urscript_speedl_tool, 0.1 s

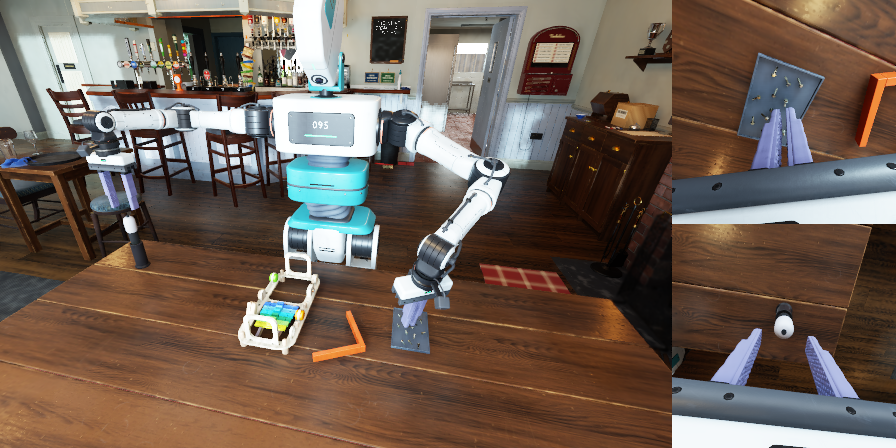R -682 410 956, 0 100 0, -98 0 21, 64. L 195 600 639, -7 97 25, -96 1 -29, 8. Base. Camera 644, 0 45 89, 100 -1 0

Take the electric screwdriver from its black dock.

speedl(in_tool([0.000, 0.000, 0.000, 0.00, 0.00, 0.00]), a=5) # right
rq_move(128) # right
speedl(in_tool([0.001, 0.008, -0.007, 0.00, -0.21, -0.01]), a=5) # left
rq_move(237) # left
set_base([0.000, 0.000, 0.00])
